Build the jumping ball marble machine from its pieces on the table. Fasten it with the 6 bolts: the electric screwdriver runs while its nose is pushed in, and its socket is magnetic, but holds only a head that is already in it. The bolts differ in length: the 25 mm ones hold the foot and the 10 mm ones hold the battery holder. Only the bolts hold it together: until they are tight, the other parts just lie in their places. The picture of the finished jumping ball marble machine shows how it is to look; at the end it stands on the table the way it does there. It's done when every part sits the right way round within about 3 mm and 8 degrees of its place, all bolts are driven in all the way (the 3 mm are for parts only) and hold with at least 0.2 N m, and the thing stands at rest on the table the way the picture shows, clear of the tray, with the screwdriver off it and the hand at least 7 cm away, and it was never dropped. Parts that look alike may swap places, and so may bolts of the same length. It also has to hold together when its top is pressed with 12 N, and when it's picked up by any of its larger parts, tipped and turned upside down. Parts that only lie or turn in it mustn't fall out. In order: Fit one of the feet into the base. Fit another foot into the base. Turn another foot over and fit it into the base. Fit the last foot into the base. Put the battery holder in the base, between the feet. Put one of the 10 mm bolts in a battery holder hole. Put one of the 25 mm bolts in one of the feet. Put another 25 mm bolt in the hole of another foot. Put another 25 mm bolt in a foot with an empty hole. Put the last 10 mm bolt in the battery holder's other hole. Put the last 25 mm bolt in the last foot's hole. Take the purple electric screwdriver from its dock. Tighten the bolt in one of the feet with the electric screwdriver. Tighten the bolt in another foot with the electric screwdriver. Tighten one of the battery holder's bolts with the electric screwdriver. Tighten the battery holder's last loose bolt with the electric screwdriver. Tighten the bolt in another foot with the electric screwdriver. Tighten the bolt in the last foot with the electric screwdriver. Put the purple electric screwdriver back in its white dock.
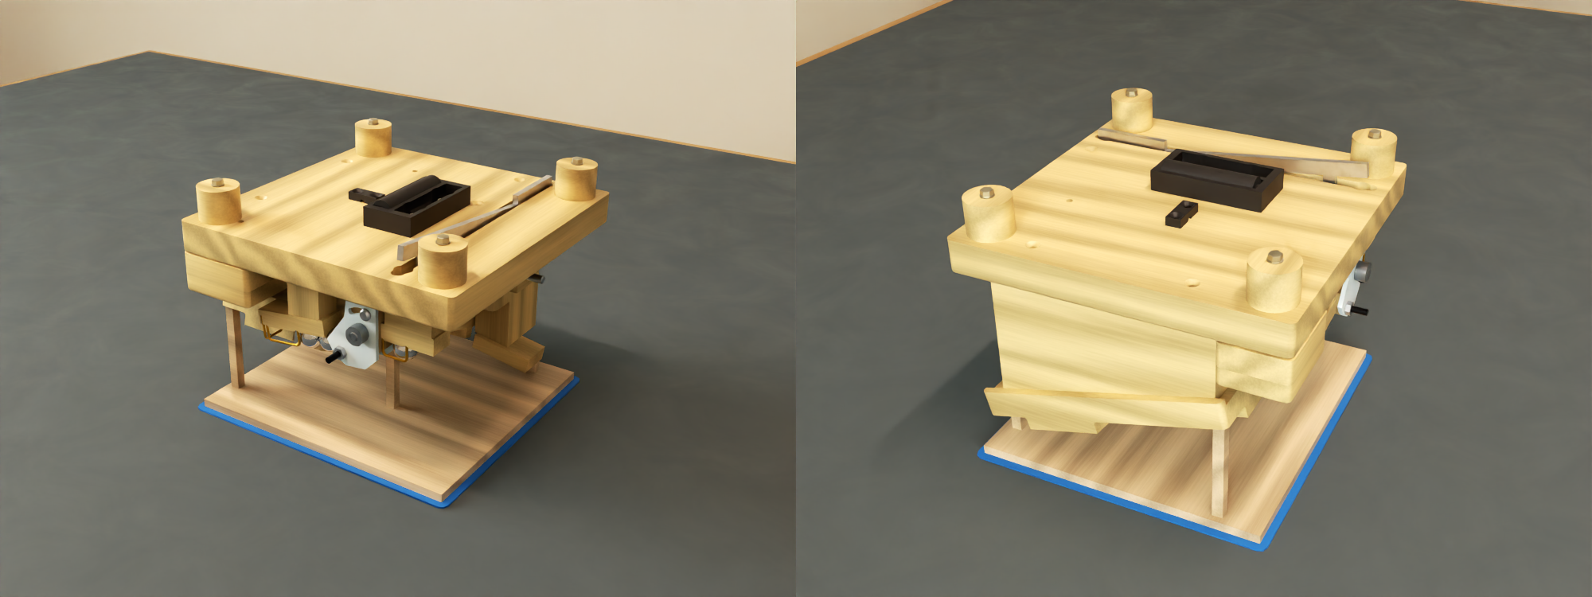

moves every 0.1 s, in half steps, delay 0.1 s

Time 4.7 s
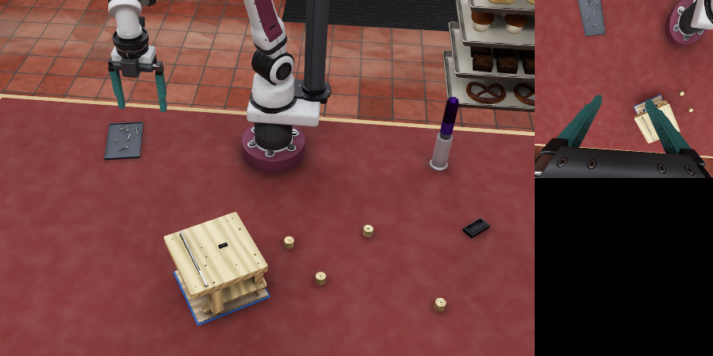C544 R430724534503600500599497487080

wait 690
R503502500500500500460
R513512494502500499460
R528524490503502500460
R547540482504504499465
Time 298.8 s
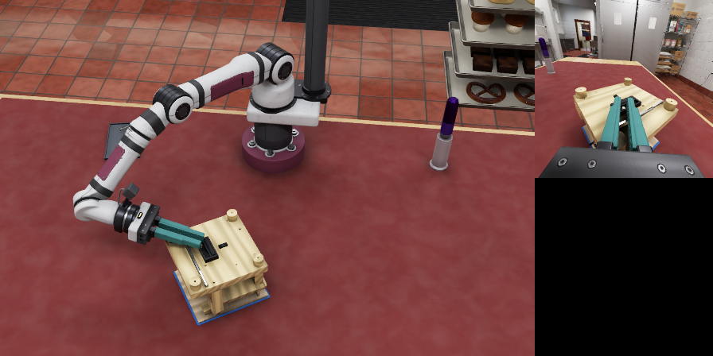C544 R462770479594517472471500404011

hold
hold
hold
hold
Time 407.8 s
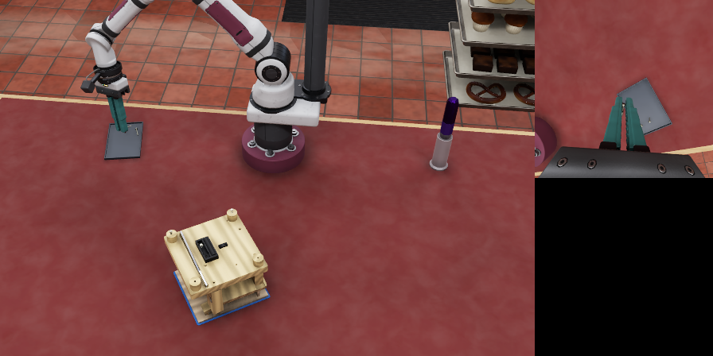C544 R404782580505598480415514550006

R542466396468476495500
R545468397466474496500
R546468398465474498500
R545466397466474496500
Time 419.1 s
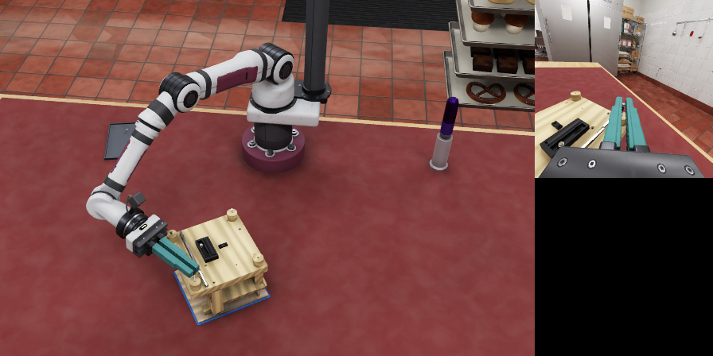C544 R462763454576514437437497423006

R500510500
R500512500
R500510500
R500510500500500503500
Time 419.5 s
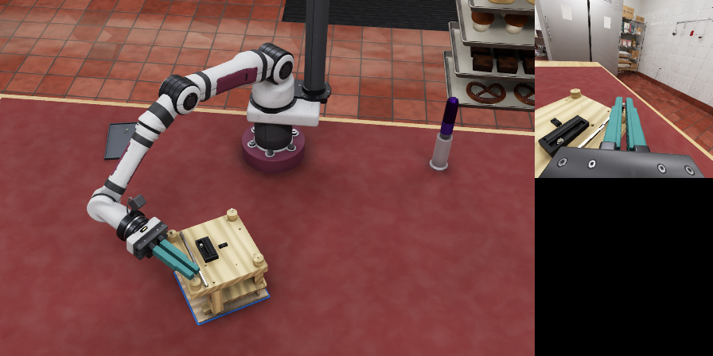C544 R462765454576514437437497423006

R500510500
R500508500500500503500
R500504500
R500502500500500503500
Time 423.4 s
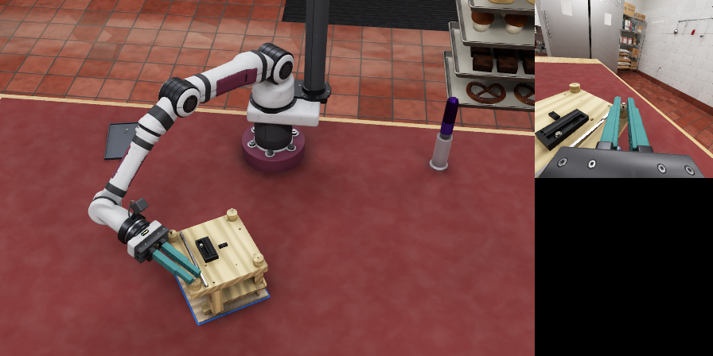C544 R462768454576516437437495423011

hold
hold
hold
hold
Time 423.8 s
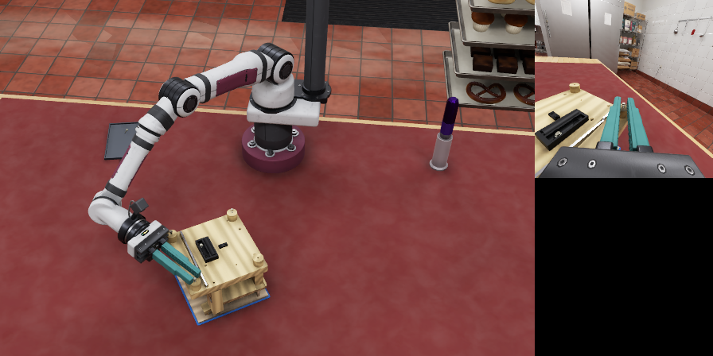C544 R462768454576516437437495423011

hold
hold
hold
hold
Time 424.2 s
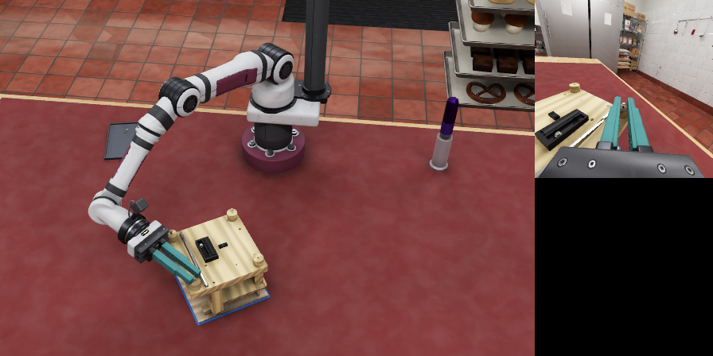C544 R462768454576516437437495423011

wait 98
R500498500
R500488500
R498476504500498503505
R494464518498494507500
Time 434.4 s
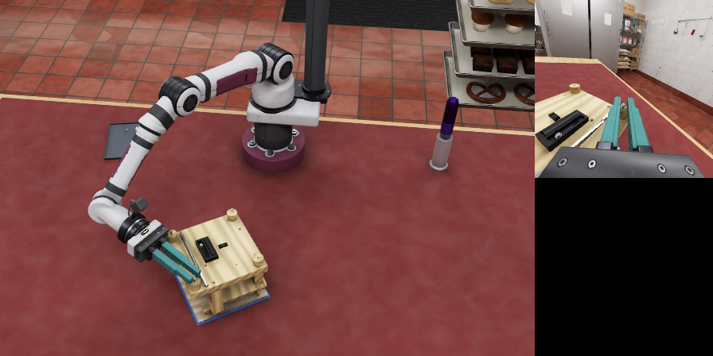C544 R462767454576516437437495423011

R487458538499490511500
R479468566498486517500
R472482589496480521497
R468494600493476523500
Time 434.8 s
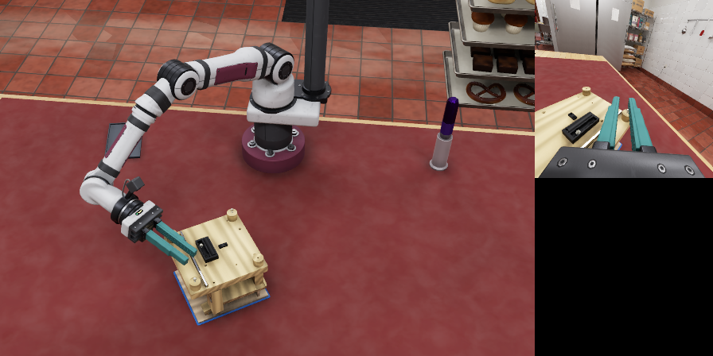C544 R459760462578522441442489419016

R465500606495476525507
R463506607496474527500
R463512607496472527500
R463514607497472528500
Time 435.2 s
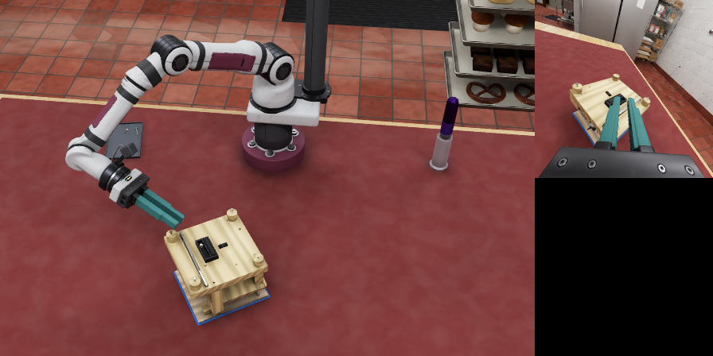C544 R451759485581535453459475412013

R463516604497472528500
R463518604495472529500
R463518604495472529500
R462520603497470531500
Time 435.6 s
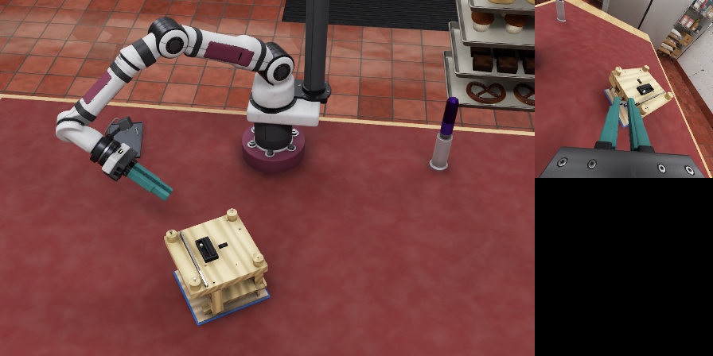C544 R443763508579551466483465408013

R461522604495470532500
R459520602495470532500
R458518604497470531500
R458522604497472531500
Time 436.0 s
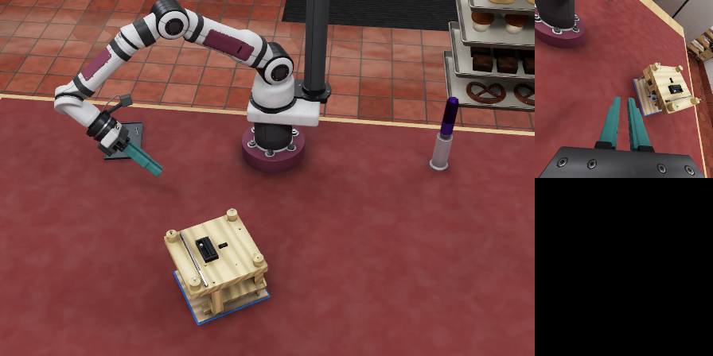C544 R434767530571567478510460409013

R458526604495472532500
R455526601495470532500
R456526598497472531500
R458526598497472531500
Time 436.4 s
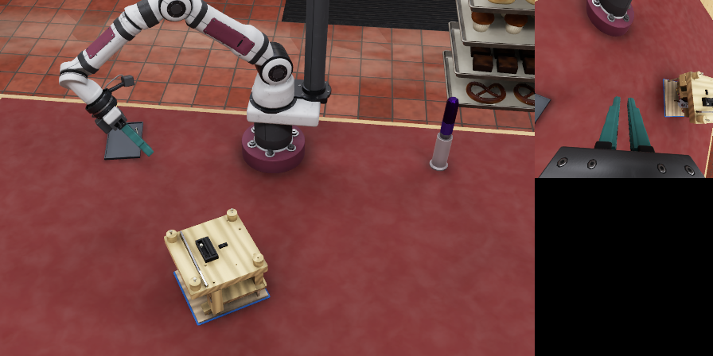C544 R425772553557581488537461416013

R460528600497472531500
R455528601497474531500
R454528599497474531500
R457530599497474531500
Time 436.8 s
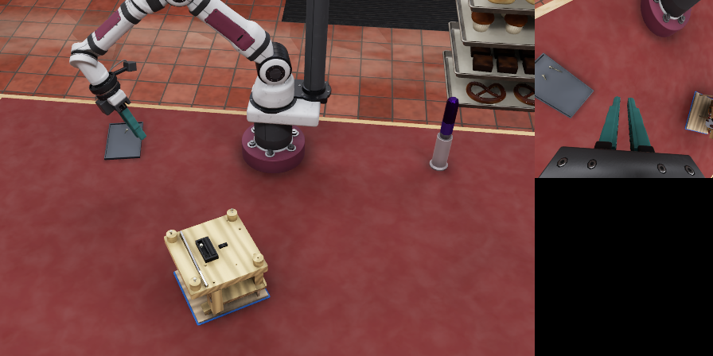C544 R416778574539592493560469427013

R458532598498476530500
R457536596497476528500
R457542594497476528500
R461546585499480527500
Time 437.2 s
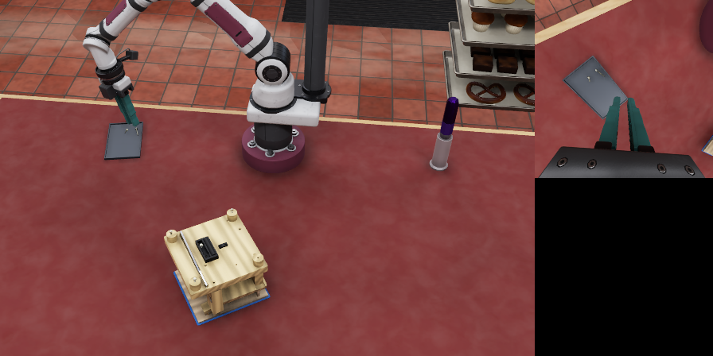C544 R406785595521598495578480440013

R465552575499482524500
R474554554498484520500
R484552534500488516500
R493542516500494510500
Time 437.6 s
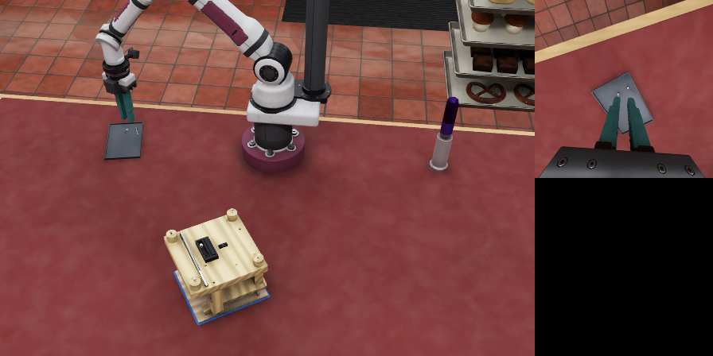C544 R399796611505600493588492452013

R498530507
R500516503
hold
hold
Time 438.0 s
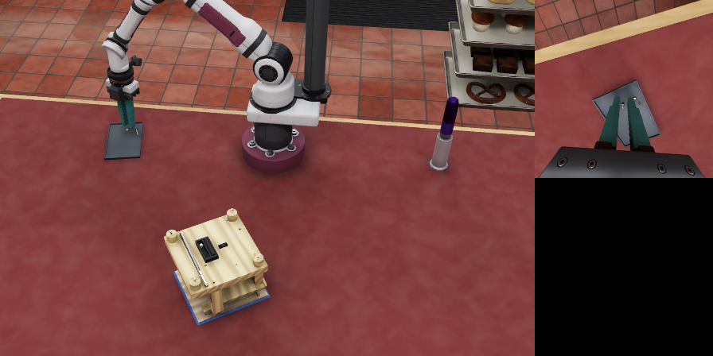C544 R399803613501600493589496455013

hold
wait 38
R500502500500500500497
R499508498500496500500
R496512498500494500500
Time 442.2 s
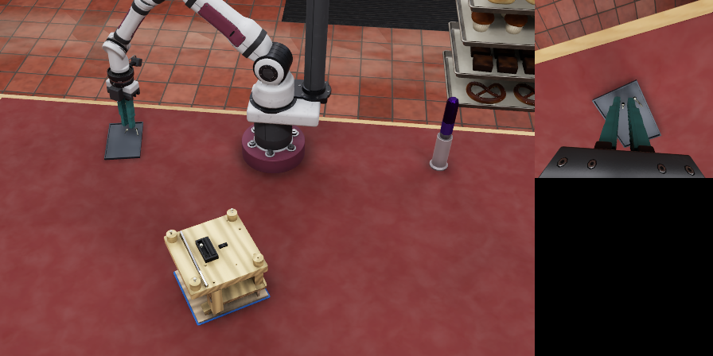C544 R399803613501600494589496455011

R497512500
R500508500
hold
R500502500500500500497
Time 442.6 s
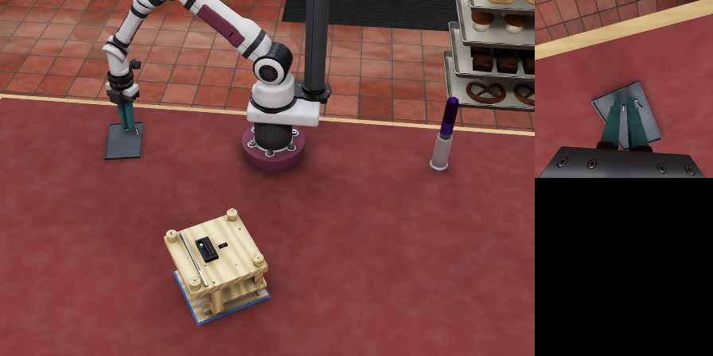C544 R398805613501600494590496457010

hold
R500500500
hold
R500500500501500502497
hold
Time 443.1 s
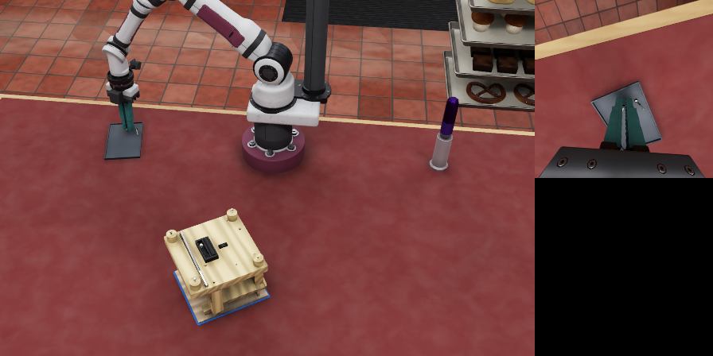C544 R398805613501600494590496457005

hold
R500500500499500498508
hold
hold
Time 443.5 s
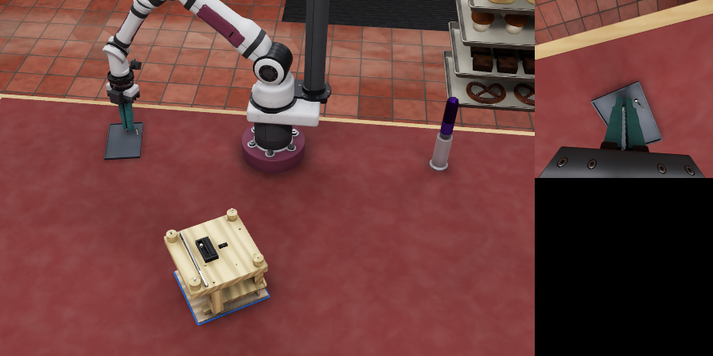C544 R398805613501600494590496457004

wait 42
R500496500500500500505
R500486500501498502500
R502472496503496500500
R510458487507488499500
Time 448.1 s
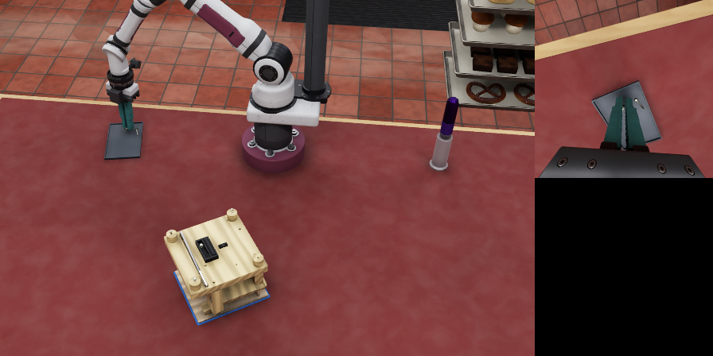C544 R398804613501600494591497458005

R519446472511478501500
R526442453517470502500
R535444435520466502500
R541450423521462504500
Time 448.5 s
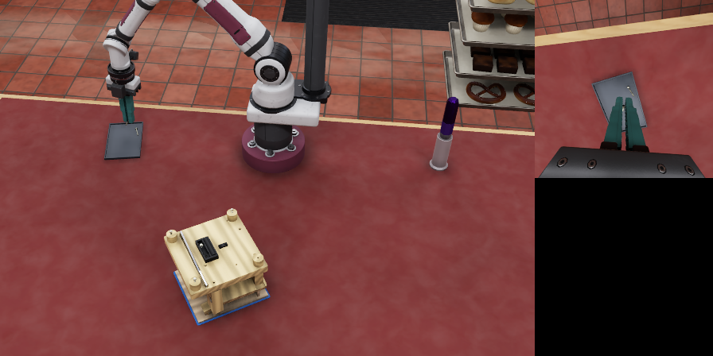C544 R402792606499600503596502472005

R543454416522458505500
R543460414523456507500
R544464411523456507500
R542468409522456508500
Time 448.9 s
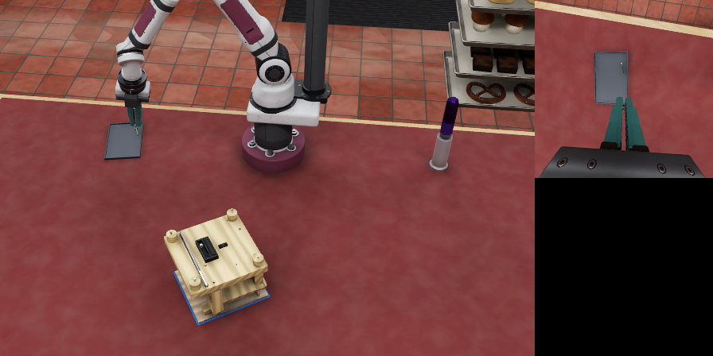C544 R410782588490597520600509503005

R542470412522454511500
R540472413520454512500
R539474415520454512500
R540478416520454515500
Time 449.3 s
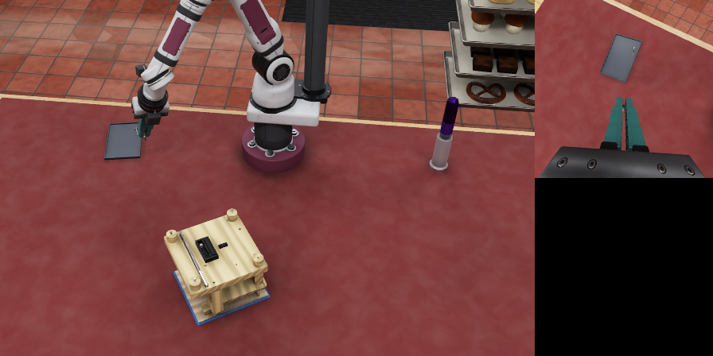C544 R419774568472591531591515538005

R540480413518454516500
R543480406518454519500
R544478402518452519500
R542478399516450520500
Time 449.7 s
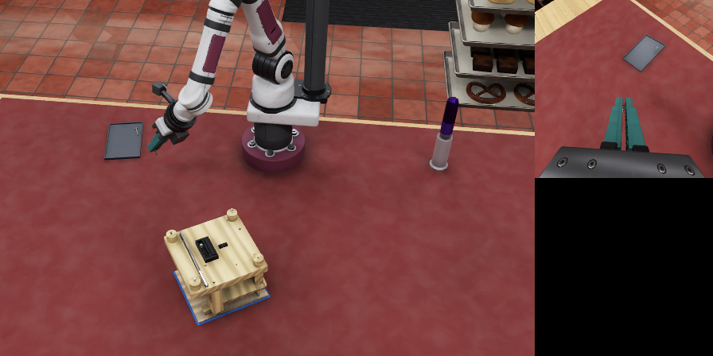C544 R429769548449580532570517569005

R541478398515450521500
R543478398513452523500
R543478398512450524500
R544480395510450525500
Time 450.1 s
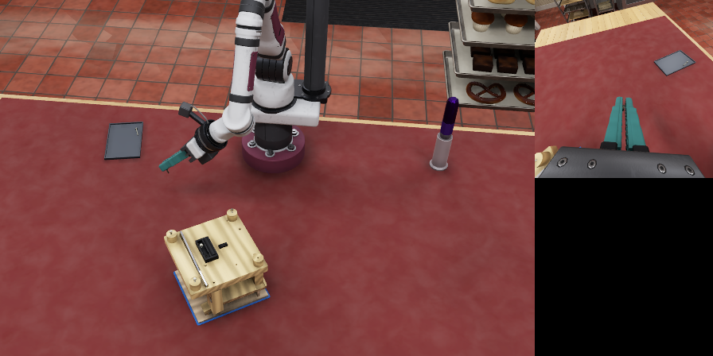C544 R439764526427566518537516591005

R545480394510452525500
R547482393507454525500
R548486391505454525500
R550490390505454525500
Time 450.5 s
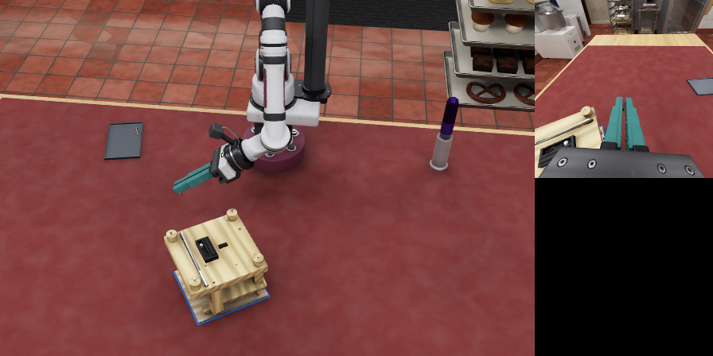C544 R449759503413550495501512599005

R550496393503456526500
R549506399500458523500
R545518409501462520500
R534532434500470516500
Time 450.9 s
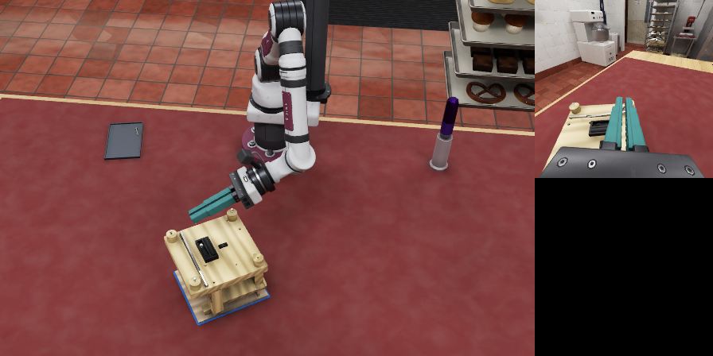C544 R461759480411534468468506595005

R520542461499478511500
R509538482499486506500
R503526495
R500514500
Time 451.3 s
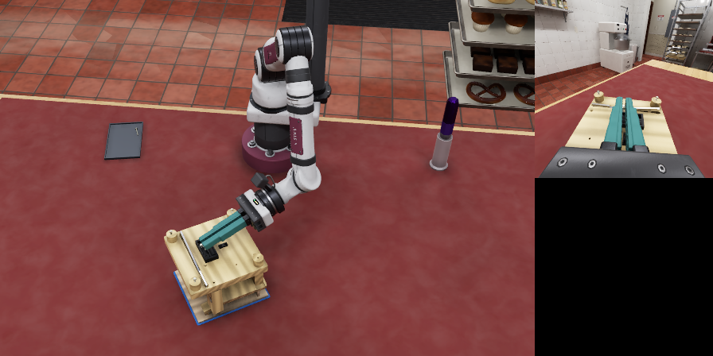C544 R466766471415526454453503588005

hold
R500500500
hold
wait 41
R500504500498500504500
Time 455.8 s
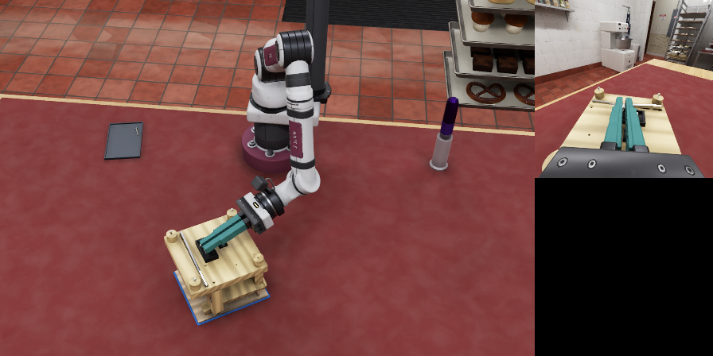C544 R466768471415526454452503588005

R502508499497500505500
R502508499
R500506500498500501500
R500502500498500501500
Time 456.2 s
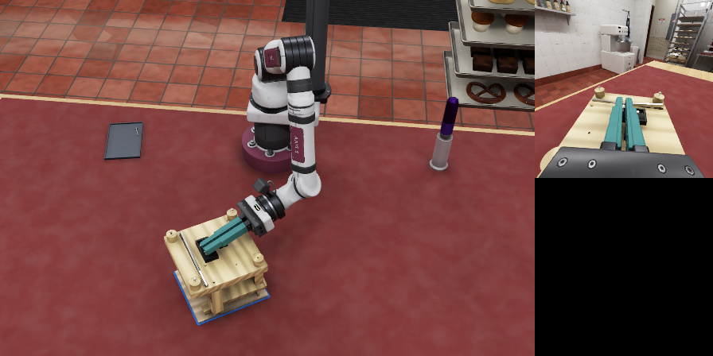C544 R466769470415523453452503588005

hold
hold
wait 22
R500502500501500502500
hold
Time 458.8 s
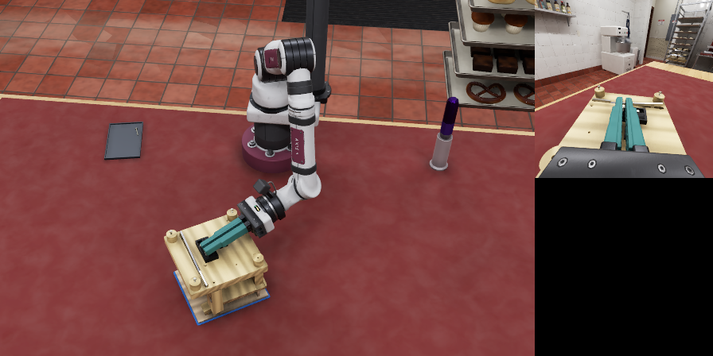C544 R466769470415523453452503588005

R500502500501500502500
R500502500501500502500
hold
R500502500
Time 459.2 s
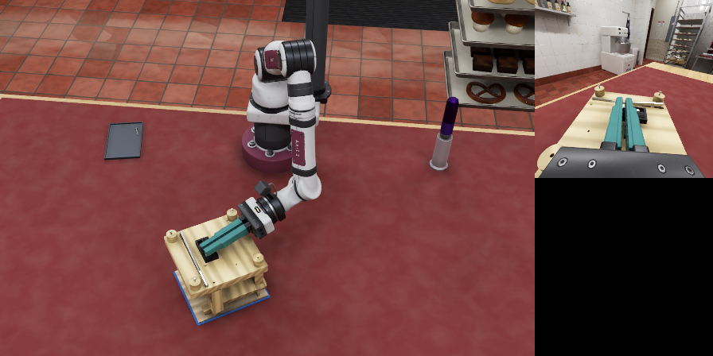C544 R466770470414522453452502588005

R500504500
R500504500
hold
R500502500
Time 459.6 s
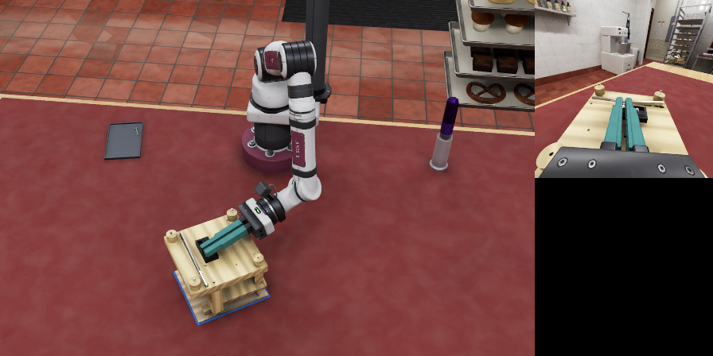C544 R466771470414522453452502588005

hold
hold
hold
hold
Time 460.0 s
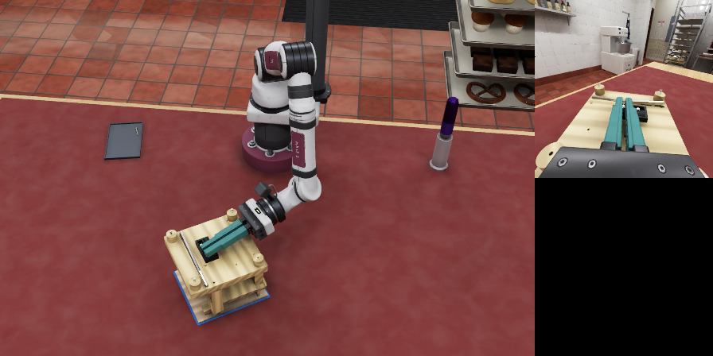C544 R466771470414522453452502588005

hold
hold
hold
hold
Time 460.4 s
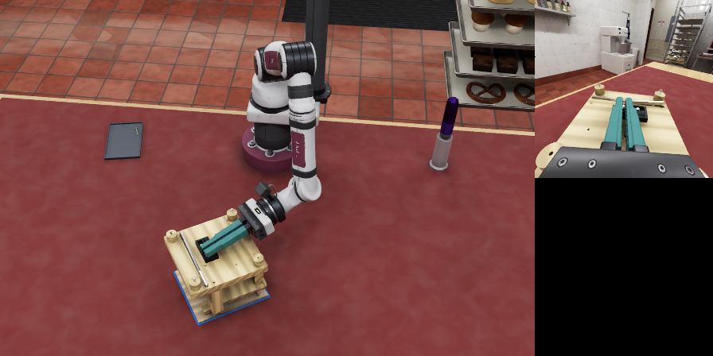C544 R466771470414522453452502588005

hold
hold
hold
hold
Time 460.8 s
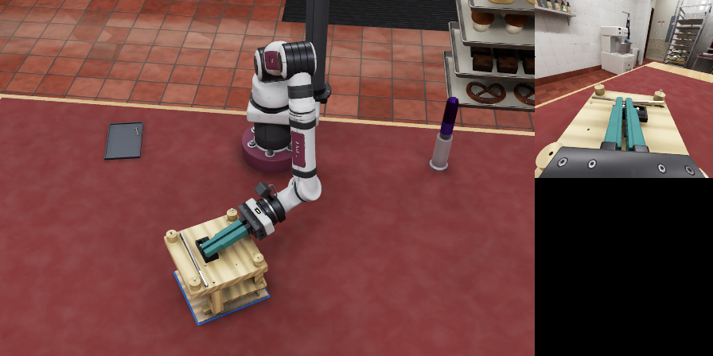C544 R466771470414522453452502588005

hold
hold
hold
hold
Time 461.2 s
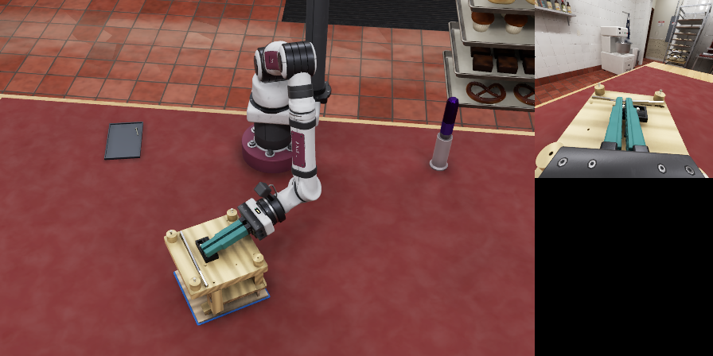C544 R466771470414522453452502588005

hold
hold
hold
hold
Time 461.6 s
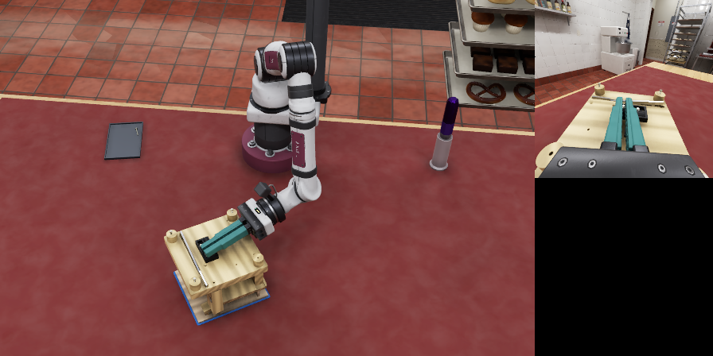C544 R466771470414522453452502588005

hold
hold
hold
hold
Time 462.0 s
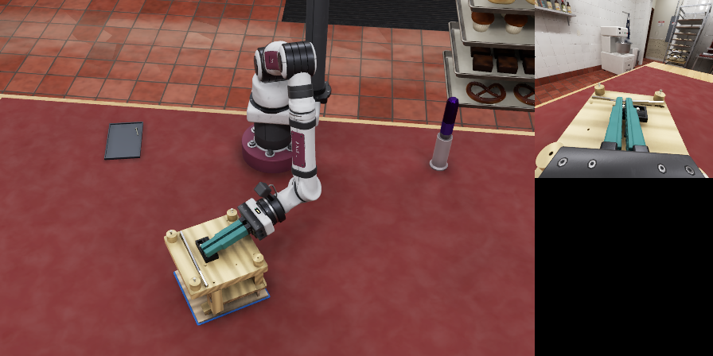C544 R466771470414522453452502588005

hold
hold
hold
hold
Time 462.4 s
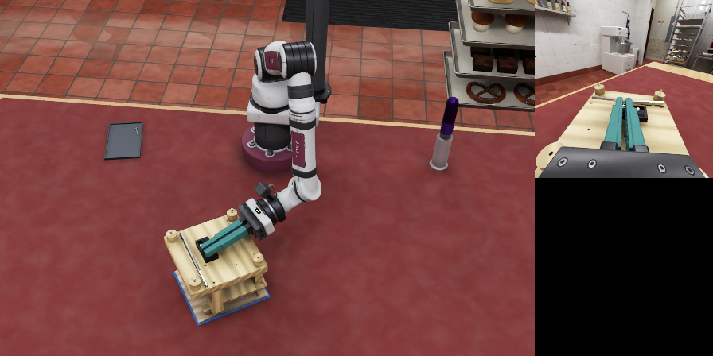C544 R466771470414522453452502588005

R500500500500500500490
hold
R500498500500500500515
R500498500500500500506
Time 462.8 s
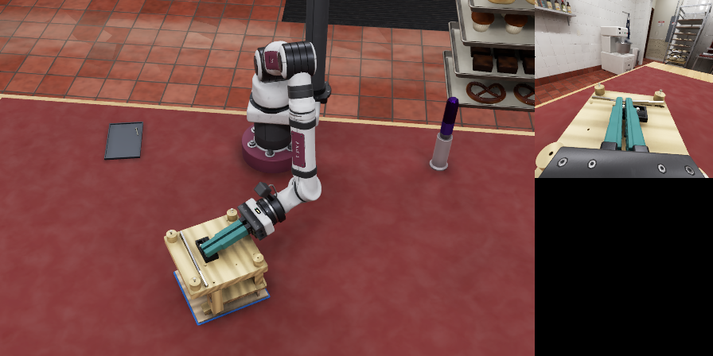C544 R466771470414522453452502588004

hold
hold
hold
hold
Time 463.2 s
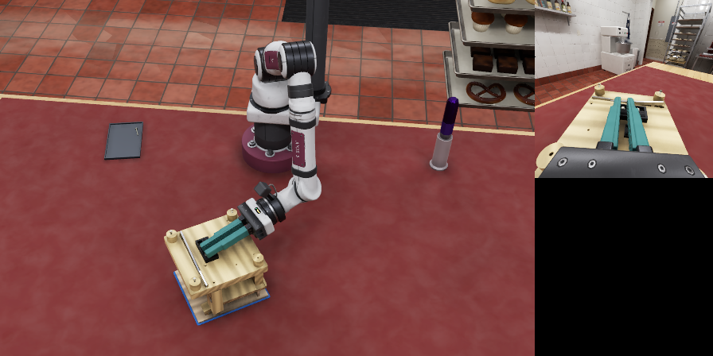C544 R466771470414522453452502588010

hold
hold
hold
hold
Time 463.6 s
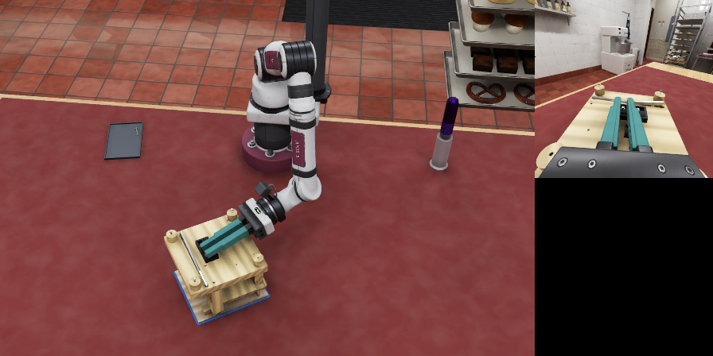C544 R466771470414522453452502588010

hold
hold
hold
hold
